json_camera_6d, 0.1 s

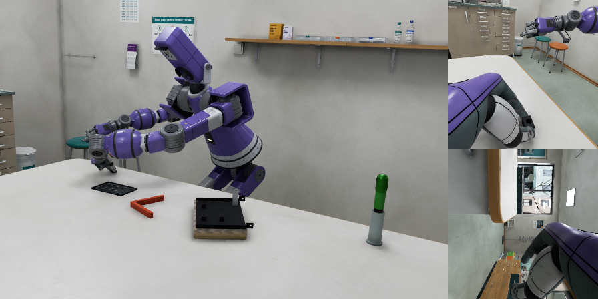R -705 -46 2277, -88 47 1, -4 -6 -100, 23, tips 15 20 124, 15 73 126, 6 43 74, -10 41 66. L -488 87 1932, 38 68 63, 74 18 -64, 7, tips 16 -30 124, 16 -60 126, 7 -45 63, -10 -43 55. Base. Camera 1324, 4 -97 -23
{"right": {"position": [-0.705, -0.046, 2.277], "rotation": [0.465, 0.882, -0.072, -0.042, -0.060, -0.997], "gripper": 0.023, "thumb": [0.015, 0.020, 0.124], "index": [0.015, 0.073, 0.126], "middle": [0.006, 0.043, 0.074], "ring": [-0.010, 0.041, 0.066]}, "left": {"position": [-0.488, 0.087, 1.932], "rotation": [0.555, -0.708, 0.436, 0.742, 0.184, -0.645], "gripper": 0.007, "thumb": [0.016, -0.030, 0.124], "index": [0.016, -0.060, 0.126], "middle": [0.007, -0.045, 0.063], "ring": [-0.010, -0.043, 0.055]}, "base": [0.000, 0.000, 0.000]}

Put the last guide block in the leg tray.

{"right": {"position": [-0.705, -0.046, 2.277], "rotation": [0.465, 0.882, -0.072, -0.042, -0.060, -0.997], "gripper": 0.023, "thumb": [0.015, 0.021, 0.124], "index": [0.016, 0.073, 0.126], "middle": [0.006, 0.043, 0.074], "ring": [-0.010, 0.041, 0.066]}, "left": {"position": [-0.487, 0.077, 1.929], "rotation": [0.584, -0.651, 0.485, 0.742, 0.186, -0.644], "gripper": 0.000, "thumb": [0.018, -0.047, 0.119], "index": [0.019, -0.043, 0.120], "middle": [0.007, -0.045, 0.063], "ring": [-0.010, -0.043, 0.055]}, "base": [0.000, 0.000, 0.000]}
